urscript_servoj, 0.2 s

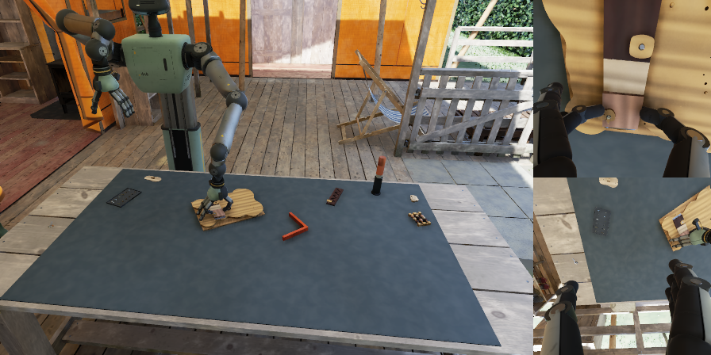R joints 125 3 -112 72 -83 38 64, 573 -14 514, 0 0 -100, 0 100 0, 126, tips 0 -75 145, 23 74 147, 0 74 147, -23 74 147. L joints 58 42 -87 56 -59 -6 41, 564 378 30, 3 -7 -100, -50 87 -7, 45, tips 0 32 129, 23 -87 141, 0 -31 131, -23 -86 141. Torso joints 872. Base. Camera 1810 735 987, -85 -9 -52, -10 99 0
servoj([2.1744, 0.0595, -1.9493, 1.2637, -1.4571, 0.6698, 1.1257]) # right
rq_move(0) # right
set_thumb([0.000, -0.075, 0.145]) # right
set_index([0.023, 0.074, 0.147]) # right
set_middle([0.000, 0.074, 0.147]) # right
set_ring([-0.023, 0.074, 0.147]) # right
servoj([1.0167, 0.7254, -1.5222, 0.9747, -1.0246, -0.1009, 0.7137]) # left
rq_move(163) # left
set_thumb([0.000, 0.032, 0.129]) # left
set_index([0.023, -0.087, 0.141]) # left
set_middle([0.000, -0.031, 0.131]) # left
set_ring([-0.023, -0.086, 0.141]) # left
set_torso([0.872])
set_base([0.000, 0.000, 0.0000])

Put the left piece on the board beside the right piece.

servoj([1.0102, 0.7232, -1.5223, 0.9702, -1.0183, -0.0997, 0.7119]) # left
rq_move(194) # left
set_thumb([0.000, 0.029, 0.128]) # left
set_index([0.023, -0.089, 0.140]) # left
set_middle([0.000, -0.027, 0.129]) # left
set_ring([-0.023, -0.088, 0.140]) # left
set_base([0.000, 0.000, -0.0003])
